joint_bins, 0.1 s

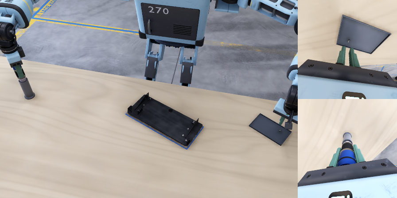R joints 107 73 -96 75 -89 80 -133, 476 -588 148, 0 0 -100, -72 -70 0, 36. L joints 101 69 -106 80 86 -78 167, 419 551 51, -23 11 -97, -44 -90 0, 12. Torso joints 447. Base. Camera 1260 165 959, -67 -15 -72, -22 97 1

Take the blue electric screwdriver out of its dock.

128 128 128 128 128 128 128 0 128 128 128 128 128 128 128 29 128 128 128 128
